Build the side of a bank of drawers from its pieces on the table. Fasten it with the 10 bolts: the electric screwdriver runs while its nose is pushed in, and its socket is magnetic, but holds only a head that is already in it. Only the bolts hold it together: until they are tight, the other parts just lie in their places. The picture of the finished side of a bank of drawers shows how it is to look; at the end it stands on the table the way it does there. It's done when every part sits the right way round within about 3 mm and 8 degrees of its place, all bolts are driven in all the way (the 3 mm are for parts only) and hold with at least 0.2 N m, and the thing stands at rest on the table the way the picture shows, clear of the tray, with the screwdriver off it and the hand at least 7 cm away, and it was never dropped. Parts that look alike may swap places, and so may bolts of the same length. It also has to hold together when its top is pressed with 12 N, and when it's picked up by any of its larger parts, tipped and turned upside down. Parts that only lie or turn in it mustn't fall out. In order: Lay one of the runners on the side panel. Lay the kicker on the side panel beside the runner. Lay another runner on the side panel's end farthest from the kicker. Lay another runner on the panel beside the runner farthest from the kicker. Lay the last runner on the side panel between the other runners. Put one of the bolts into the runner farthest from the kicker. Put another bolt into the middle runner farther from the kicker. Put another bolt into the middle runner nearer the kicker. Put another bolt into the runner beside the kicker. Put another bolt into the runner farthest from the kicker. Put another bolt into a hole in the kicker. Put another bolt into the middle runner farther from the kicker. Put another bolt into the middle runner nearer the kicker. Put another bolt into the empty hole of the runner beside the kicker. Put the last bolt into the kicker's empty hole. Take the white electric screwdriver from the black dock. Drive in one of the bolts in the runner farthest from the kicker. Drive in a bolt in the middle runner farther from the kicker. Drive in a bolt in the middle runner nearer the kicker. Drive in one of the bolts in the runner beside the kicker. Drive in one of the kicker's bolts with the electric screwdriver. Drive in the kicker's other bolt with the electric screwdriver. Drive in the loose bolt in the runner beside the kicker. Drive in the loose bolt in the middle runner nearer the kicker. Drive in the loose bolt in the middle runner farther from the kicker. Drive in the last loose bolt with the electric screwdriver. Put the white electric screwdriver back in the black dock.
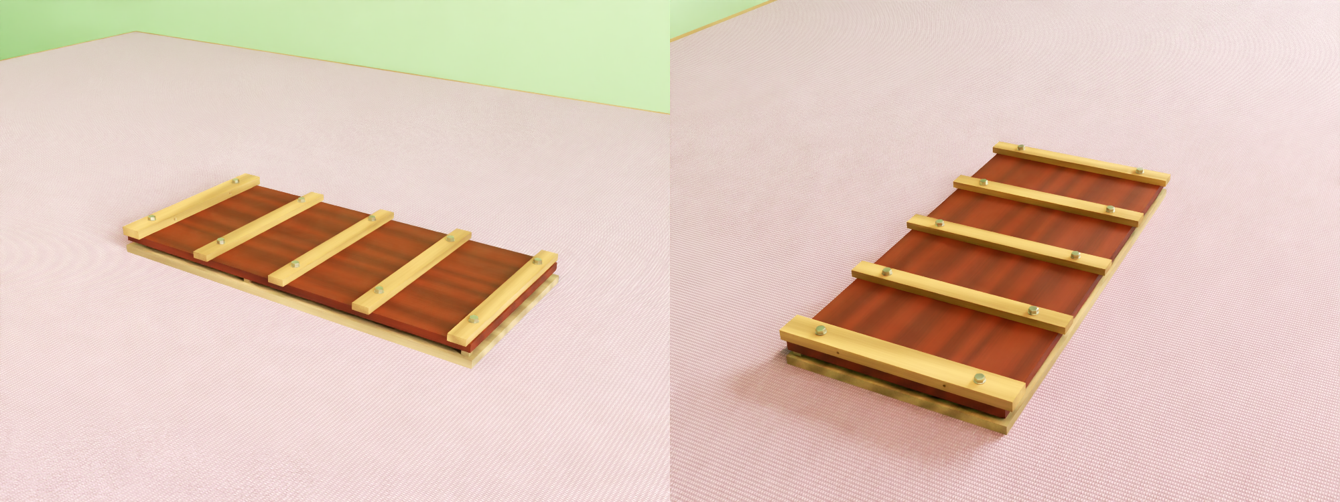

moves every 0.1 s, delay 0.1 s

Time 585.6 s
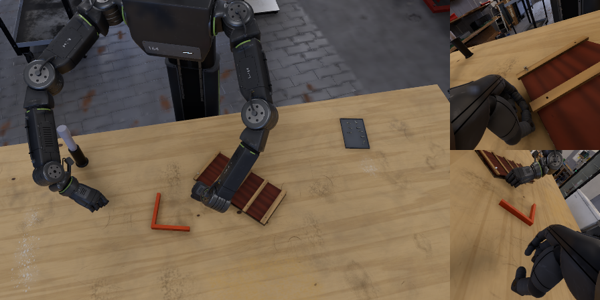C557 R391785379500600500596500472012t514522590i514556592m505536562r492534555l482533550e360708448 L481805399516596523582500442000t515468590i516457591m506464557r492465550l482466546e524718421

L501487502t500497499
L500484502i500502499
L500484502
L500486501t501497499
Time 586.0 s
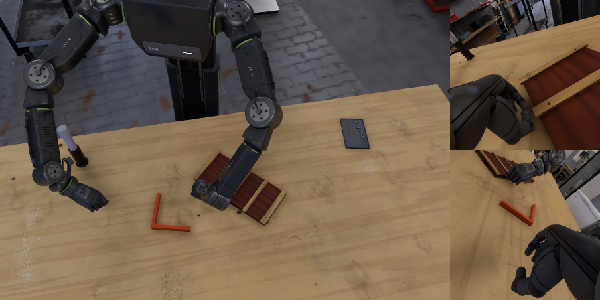C557 R391785379500600500596500472012t514522590i514556592m505536562r492534555l482533550e359708448 L481800399516596523582500442000t515467590i516457592m506464557r492465550l482466546e527715420

L500490501i501503498
hold
hold
hold
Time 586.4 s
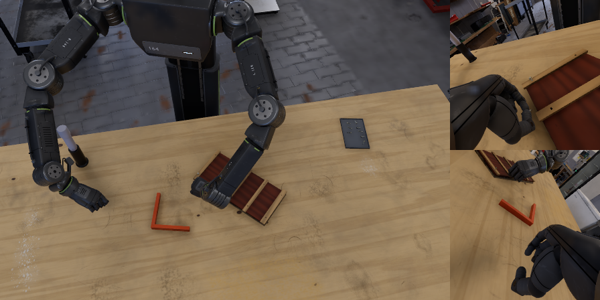C557 R391785379500600500596500472012t514522590i514556592m505536562r492534555l482533550e359708448 L481797399516596523582500442000t515467590i516457592m506464557r492465550l482466546e529713420

hold
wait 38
Li500502499
R496499502 L500497501t501498499
R489498503 L500494502
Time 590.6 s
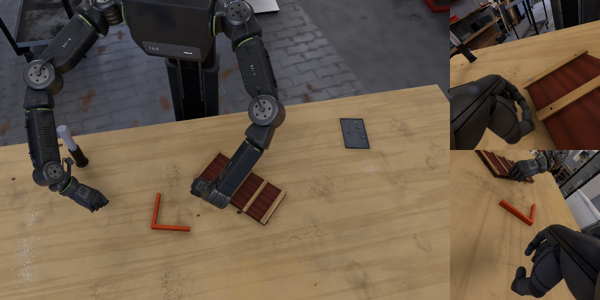C557 R391785379500600500596500472012t514522590i514556592m505536562r492534555l482533550e359708448 L481797399516596523582500442000t515467590i516457592m506464557r492465550l482466546e529713420

R480497505 L498491502499501502500
R474496506 L494490502497502504500t500498499i500501499m500500501r500500501l500501501
R474496506500501500500 L489490503495503506500
R477497505 L485492503494504508500
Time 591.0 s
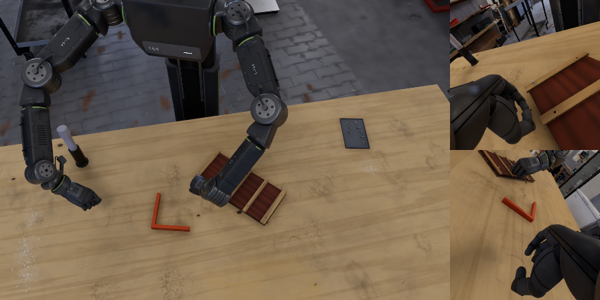C557 R384784380500600500596500472012t514522590i514556592m505536562r492534555l482533550e357708450 L480795399514597521581501441000t515467590i516457592m506464557r492465551l482466546e531711420

R484498503 L482494504493505509500t500499499m500500501
L479496504493505510500r500501501l500500501
L478497505492506511500
L479498505492506511500
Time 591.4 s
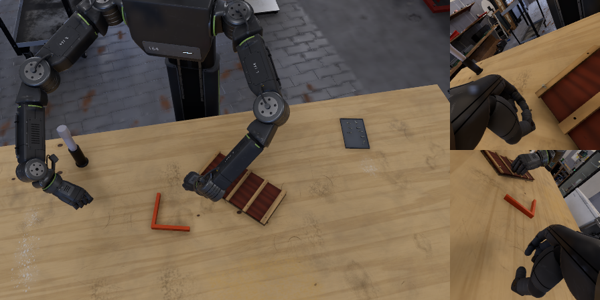C557 R378783380500600500596500472012t514522590i514556592m505536562r492534555l482533550e356709451 L473793400504599512577504436000t515467590i516456591m506464558r492466552l482467547e532710420

L479498505491506511500
L480497505492506511500m500500501
L480497505492506511500
L480497504492506511500
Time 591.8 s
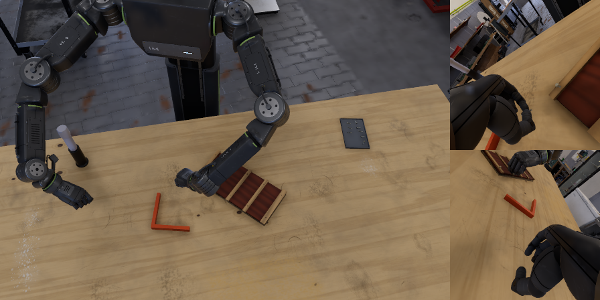C557 R378783380500600500596500472012t514522590i514556592m505536562r492534555l482533550e356709451 L465792401491600502571507429000t515467590i516456591m506464559r492466552l482467547e533711421

L479498504492506511500
L479499504491506511500
L479499504491506511500t500499500
L479498504491505511500
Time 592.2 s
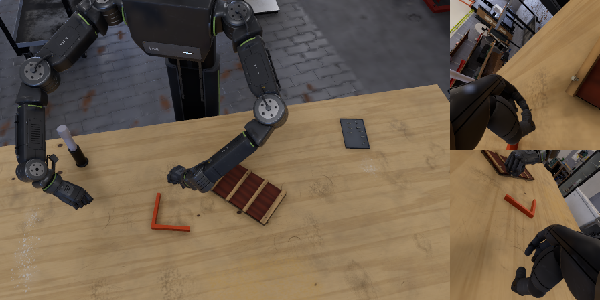C557 R378783380500600500596500472012t514522590i514556592m505536562r492534555l482533550e356709451 L457792402478597493564509424000t515467590i516456591m506464559r492466552l482467547e532714421

L479498505492505511500
L479499505492506511500
L480498505492506511500
L480497504492506511500
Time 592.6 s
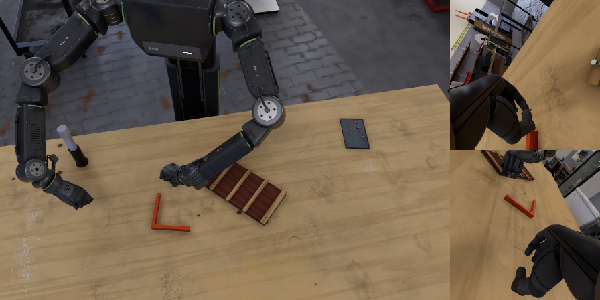C557 R378783380500600500596500472012t514522590i514556592m505536562r492534555l482533550e356709451 L448791403464592485557509418000t515467590i516456591m506464559r492466552l482467547e531716422

L480497504492506511500i500501500
L480497504491506511500
L480497504491506511500
L480498504492506511500
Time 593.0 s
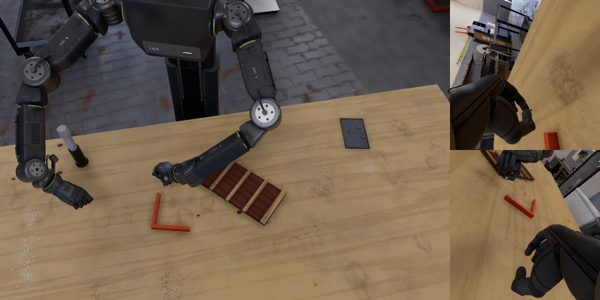C557 R378783380500600500596500472012t514522590i514556592m505536562r492534555l482533550e356709451 L441790404451585479550507413000t515467590i516457592m506464559r492466552l482467547e529720423

L480499504492506511500
L479499505492505511500
L479499504491505511500
L479500504491506511500
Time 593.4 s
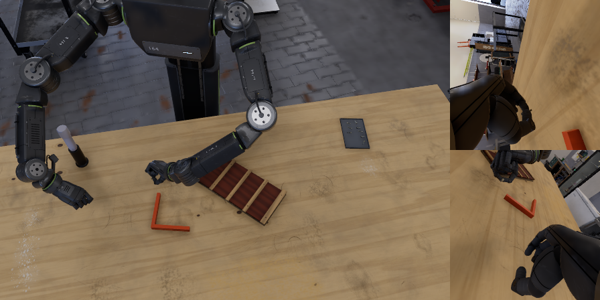C557 R378783380500600500596500472012t514522590i514556592m505536562r492534555l482533550e356709451 L433789405439575475542505409000t515467590i516457592m506464559r492466552l482467547e527724425

L479499504491506511500
L479499504492506511500
L479499504492505511500
L479498503492506511500
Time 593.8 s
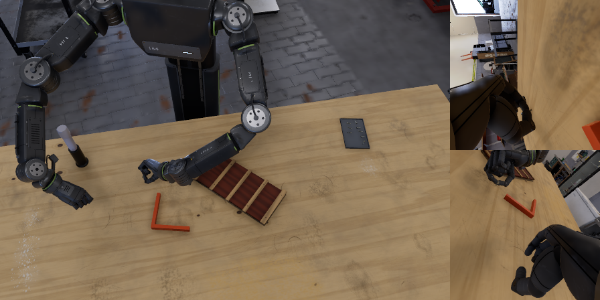C557 R378783380500600500596500472012t514522590i514556592m505536562r492534555l482533550e356709451 L424789406427563473535500406000t515467590i516457592m506464559r492466552l482467547e523729427

L480498503492505511500
L481498502492505510500
L484499503493504508500
L488499503495503506500
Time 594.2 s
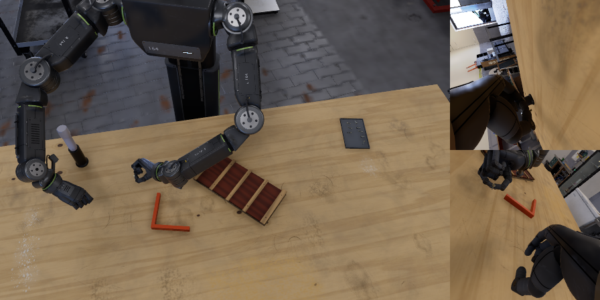C557 R378783380500600500596500472012t514522590i514556592m505536562r492534555l482533550e356709451 L417788407418551473529495404000t515467590i516457592m506464559r492466552l482467547e517734429

L494499502497502504500
hold
L500499500499500501500
hold
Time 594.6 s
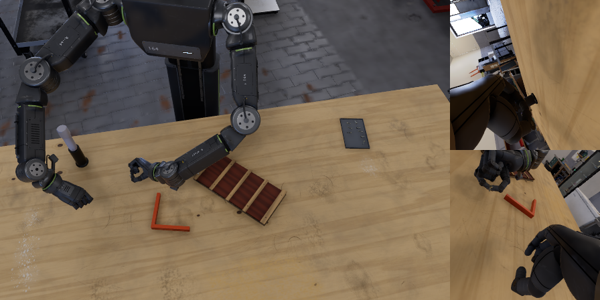C557 R378783380500600500596500472012t514522590i514556592m505536562r492534555l482533550e356709451 L414788407415546473526493404000t515467590i516457592m506464559r492466552l482467547e514736431

hold
L501499501
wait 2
B500502503
B498510515
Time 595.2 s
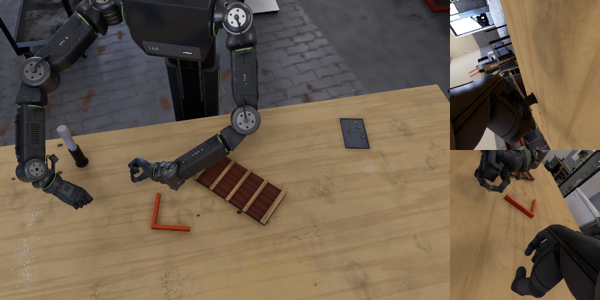C557 R378784380500600500596500472012t514522590i514556592m505536562r492534555l482533550e356709451 L414788407415546473527493404000t515467590i516457592m506464559r492466552l482467547e514736431

B496521531
B493532547
B491539559
B490544566
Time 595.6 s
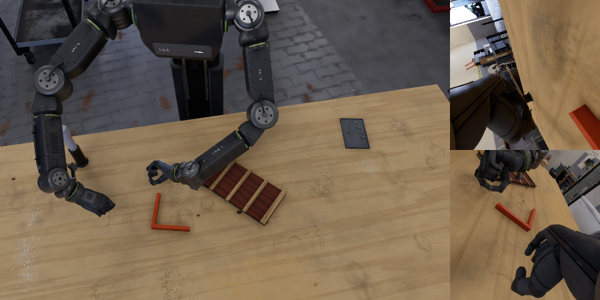C557 R403784373501600500598499482012t514522590i514556592m505536562r492534555l482533550e370708443 L436788403419546464537493407000t515467590i516457592m506464559r492466552l482467547e530736436

B489545567
B490542563
B492536555
L498499501 B494528542
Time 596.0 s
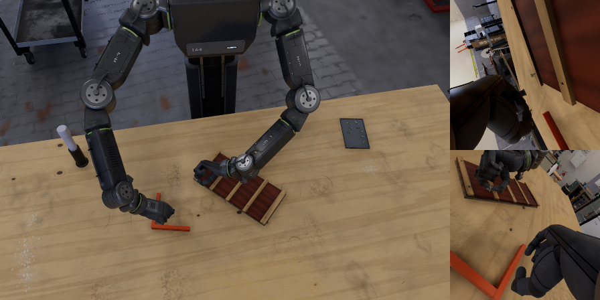C557 R451783367500600500600500501012t514522590i514556592m505536562r492534555l482533550e404708429 L477788403427545449554493416000t515467590i516457592m506464559r492466552l482467547e562736453

B496517525
hold
hold
hold
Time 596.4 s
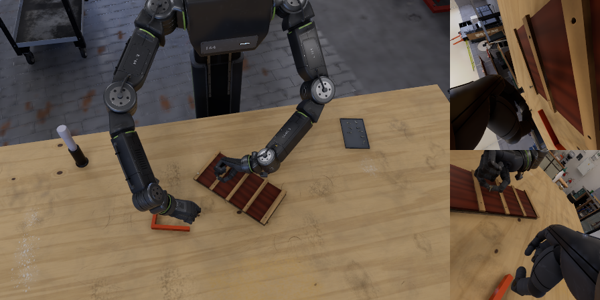C557 R466783367500600500600500507012t514522590i514556592m505536562r492534555l482533550e420709425 L490788405430545445559493420000t515467590i516457592m506464559r492466552l482467547e575736462

hold
hold
hold
hold
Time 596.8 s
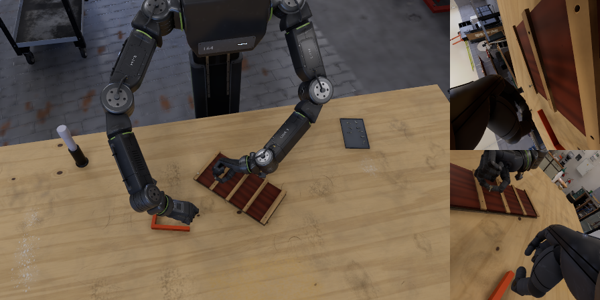C557 R466783367500600500600500507012t514522590i514556592m505536562r492534555l482533550e419709426 L490788404430546445559493420000t515467590i516457592m506464559r492466552l482467547e575736462

hold
hold
hold
hold
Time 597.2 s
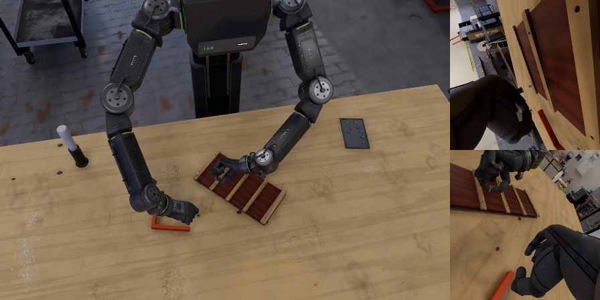C557 R465784367500600500600500507012t514522590i514556592m505536562r492534555l482533550e419709426 L489788404430546445559493420000t515467590i516457592m506464559r492466552l482467547e575736462

hold
hold
Li500502499
hold
hold
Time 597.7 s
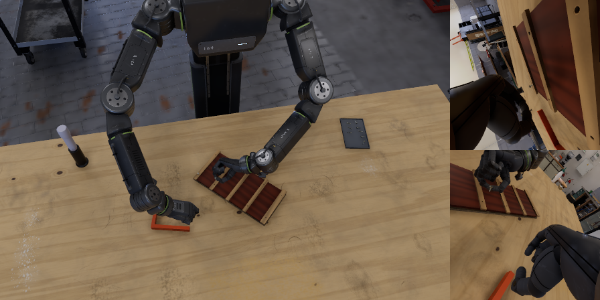C557 R465784367500600500600500507012t514522590i514556592m505536562r492534555l482533550e419709426 L489788404430546445559493420000t515467590i516457592m506464559r492466552l482467547e575736462

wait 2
L499500501
L498501501
L496504501500501500500t499499499
L496508502
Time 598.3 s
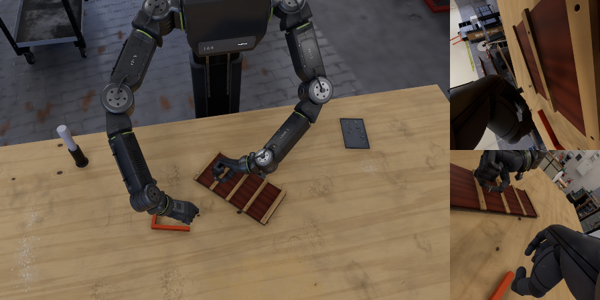C557 R465783367500600500600500507012t514522590i514556592m505536562r492534555l482533550e419709426 L489788404430546445559493419000t515467590i516457592m506464559r492466552l482467547e575736462

L496511502i500501499
L498513501
L500512501
L501510501
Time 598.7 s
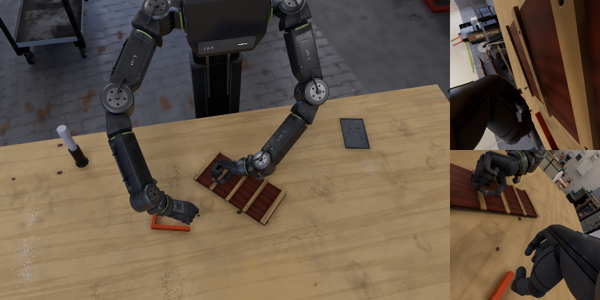C557 R465784367500600500600500507012t514522590i514556592m505536562r492534555l482533550e419709426 L488792404430546446558493419000t514467590i516457592m506464559r492466552l482467547e571738462

L501506501
L501503501
hold
hold
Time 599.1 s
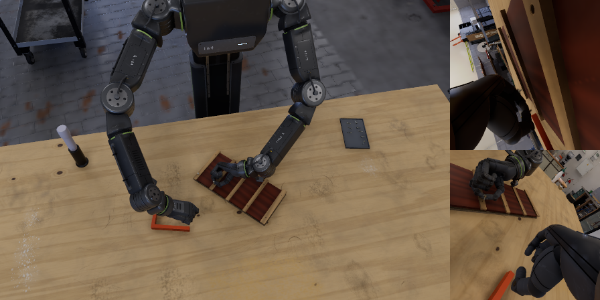C557 R465783367500600500600500507012t514522590i514556592m505536562r492534555l482533550e419709426 L488795404430546445558493419000t514467590i516457591m506464559r492466552l482467547e569739462

hold
hold
Lt501499500
hold
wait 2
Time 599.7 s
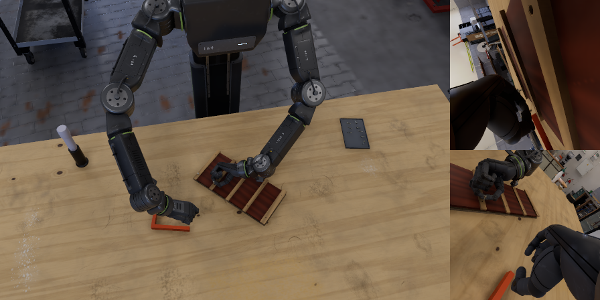C557 R465784367500600500600500507012t514522590i514556592m505536562r492534555l482533550e419709426 L488795404430546445558493419000t515467590i516457591m506464559r492466552l482467547e569739462

hold
hold
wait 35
Lt500498499
hold
